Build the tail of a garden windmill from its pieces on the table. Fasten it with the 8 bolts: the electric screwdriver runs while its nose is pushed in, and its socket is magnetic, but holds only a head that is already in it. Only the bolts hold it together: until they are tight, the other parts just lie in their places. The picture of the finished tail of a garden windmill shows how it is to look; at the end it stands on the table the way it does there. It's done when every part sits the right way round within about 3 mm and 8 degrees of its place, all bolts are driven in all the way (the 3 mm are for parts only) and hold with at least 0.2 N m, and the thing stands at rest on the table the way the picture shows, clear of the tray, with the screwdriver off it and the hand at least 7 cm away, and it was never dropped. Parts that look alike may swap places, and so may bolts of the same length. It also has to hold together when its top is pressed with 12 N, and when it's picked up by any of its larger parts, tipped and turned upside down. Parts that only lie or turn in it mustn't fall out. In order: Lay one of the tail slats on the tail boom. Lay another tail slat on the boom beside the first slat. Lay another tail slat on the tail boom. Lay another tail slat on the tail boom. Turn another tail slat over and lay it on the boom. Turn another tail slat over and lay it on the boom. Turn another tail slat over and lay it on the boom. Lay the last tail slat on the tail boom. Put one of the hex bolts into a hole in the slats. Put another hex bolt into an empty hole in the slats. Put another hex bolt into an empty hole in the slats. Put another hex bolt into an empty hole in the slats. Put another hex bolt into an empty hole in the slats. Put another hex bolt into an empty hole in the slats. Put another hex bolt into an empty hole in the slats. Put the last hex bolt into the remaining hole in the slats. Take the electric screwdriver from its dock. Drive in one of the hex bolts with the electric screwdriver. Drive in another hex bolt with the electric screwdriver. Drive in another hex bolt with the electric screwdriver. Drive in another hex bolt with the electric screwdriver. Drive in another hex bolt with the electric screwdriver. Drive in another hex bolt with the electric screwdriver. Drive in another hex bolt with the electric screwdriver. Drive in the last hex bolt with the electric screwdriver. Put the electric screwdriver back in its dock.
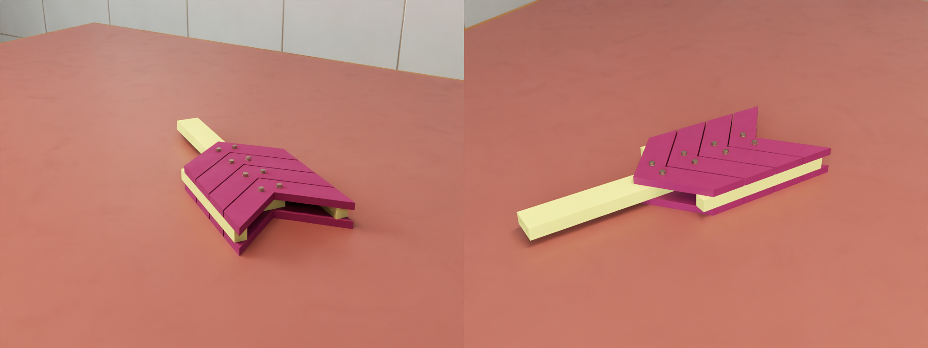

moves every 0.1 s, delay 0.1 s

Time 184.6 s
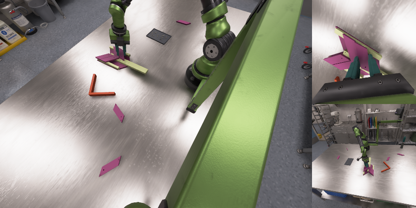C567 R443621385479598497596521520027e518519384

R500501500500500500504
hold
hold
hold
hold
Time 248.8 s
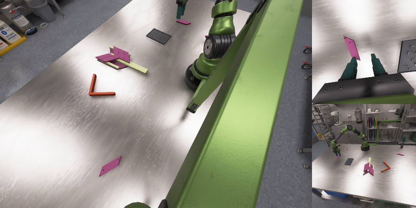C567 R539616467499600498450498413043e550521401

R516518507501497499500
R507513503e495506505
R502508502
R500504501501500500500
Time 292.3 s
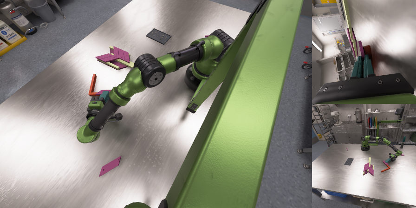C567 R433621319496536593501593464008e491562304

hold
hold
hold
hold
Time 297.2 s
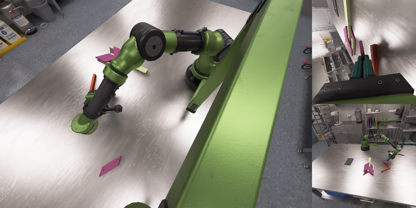C567 R434615321490556582509583445007e490543318

R509495514461483489500
R510498513462483487500
R512500513464483485500
R513501514465483483500e514509569
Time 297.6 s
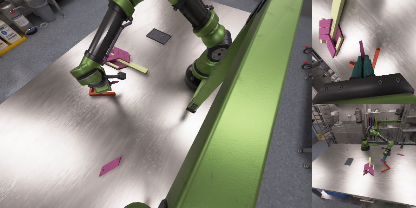C567 R438612327485592537536540416007e497525353

R513503514466482480500
R514505515467482478500
R516506516469483476500
R518509516471483474500e485548524
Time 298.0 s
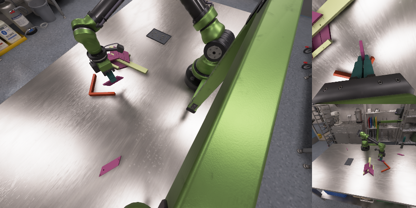C567 R443613333510599488561484422007e501532379

R519513517472482473500
R517516516476484474500
R513518512483487480500
R509517508490492488500
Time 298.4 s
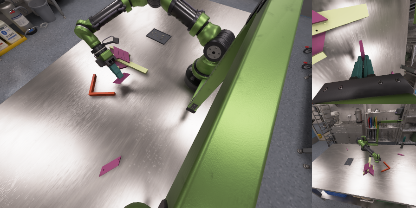C567 R451618340551575459560434454007e493552384

R504514504496496494500
R501510501499498498500
R500506500
R500503500500500500508
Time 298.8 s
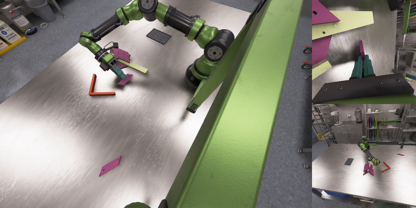C567 R453624342563565457554424465007e489560381

hold
hold
hold
hold
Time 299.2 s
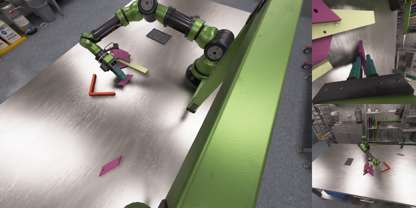C567 R453624342563564457554424465015e489561381

R499500501
R497500502
R495500503
R494500504
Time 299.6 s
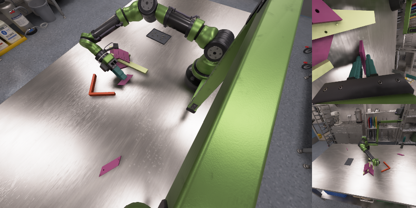C567 R452624343563565457554424465015e489561381

R494500504
R494500503
R496501502
R497501501
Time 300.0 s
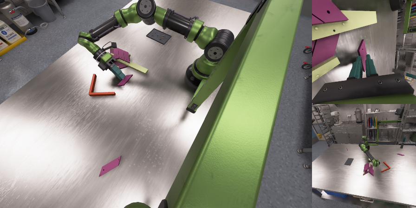C567 R450624344563564457554424465015e487563378

hold
hold
hold
hold
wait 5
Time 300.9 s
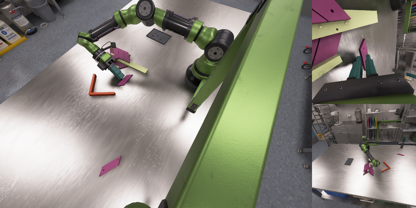C567 R449624344563564457554424465015e487563377

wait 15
R500499501
R500498501
R499494501502500502527
R500488500504500505500
R501483499508499511500
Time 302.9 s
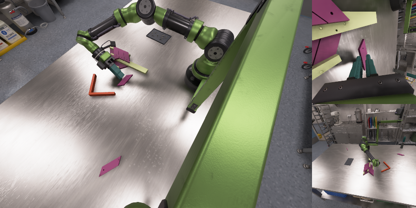C567 R449623345562567458556425464015e487562378

R503481498513499519500e525457521
R505485498518499527500
R506496497522499532500
R507507496522499532500e533457508
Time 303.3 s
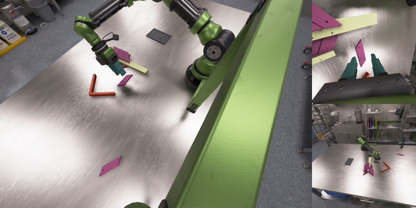C567 R451616344537590476576456452042e497545385

R506515497518499527500
R504517498512499520500
R502512498507499511500
R501507499503500505500
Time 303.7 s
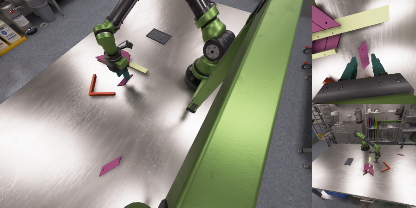C567 R453622343502600499585497448042e507531386

hold
hold
hold
hold
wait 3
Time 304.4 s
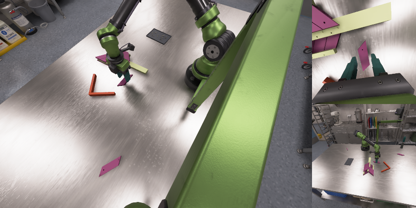C567 R453623343500600500585500448042e507530386

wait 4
R500501500
R500504500
R500508500
R500509500
R500508500500500500492
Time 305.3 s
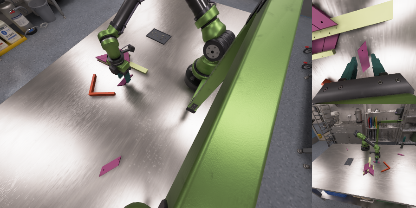C567 R453625343500600500585500448042e506531386

hold
R500502500
hold
hold
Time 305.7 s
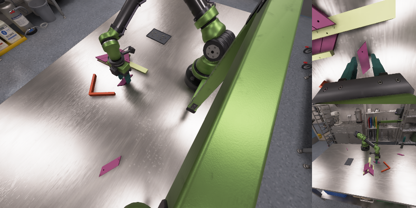C567 R453627343500600500585500448037e506532386

R500500500500500500492
hold
R500500500500500500492
hold
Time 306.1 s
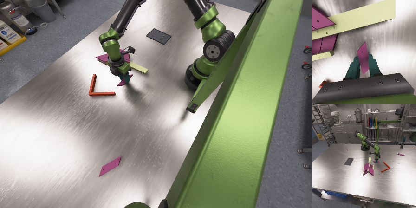C567 R453627343500600500585500448027e506532386

R500500500500500500492
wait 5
Re502471468
hold
hold
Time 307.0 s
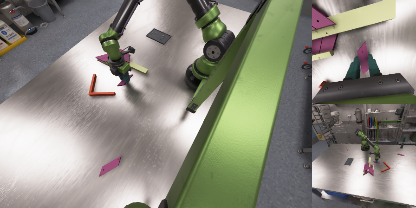C567 R453627343500600500585500448027e506527381

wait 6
R500499500
R500497500
R499492501
R498485503501502501500
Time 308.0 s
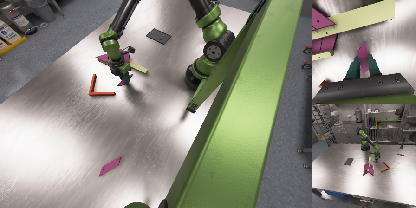C567 R453627343500600500585500448027e506525378

R494479509501506502500
R489476516502512503500
R482477526504518504500
R477481535506525504500
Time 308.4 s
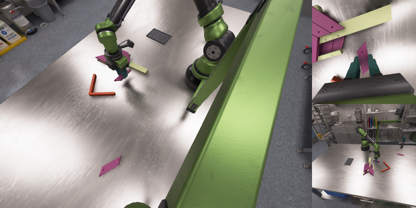C567 R450618347498600502580503440027e510520377

R475487540506528505500
R476494541507527505500e495504500
R481501536507523504500
R487508528505517503500
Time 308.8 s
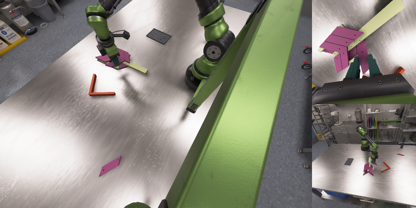C567 R440613363494599512552514415027e510520375

R492512518503511502500
R496513509502506501500
R498511503
R499506501
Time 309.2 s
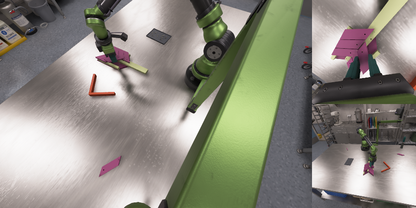C567 R436617371494598519534520408027e506523376

R500503500
hold
hold
hold
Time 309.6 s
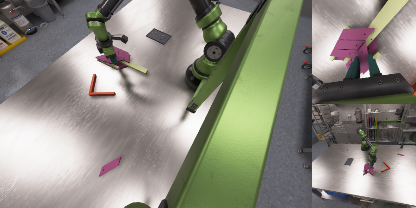C567 R436619371494598519534520408027e506524376

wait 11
R500501500
R500503501
R500505501
R500506501
R500504501
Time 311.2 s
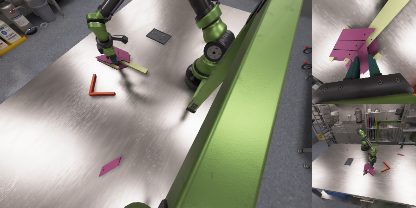C567 R436620371494598519534520408027e505524376

R500502500
R500501500500500500515
R500500500500500500504
hold
hold
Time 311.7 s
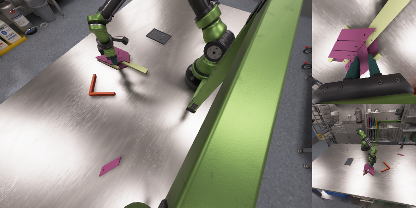C567 R436621372494598519534520408027e505525376

hold
R500500500500500500492
hold
hold
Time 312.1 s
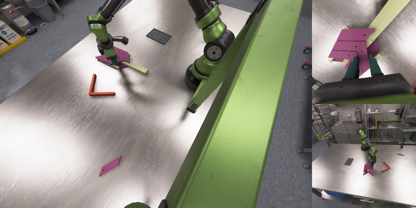C567 R436621372494598519534520408031e505525376

R500500500500500500497
hold
hold
hold
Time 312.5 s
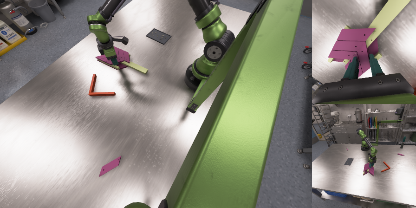C567 R436621372494598519534520408031e505525376

hold
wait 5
Re498489477
hold
R499499499500500501500
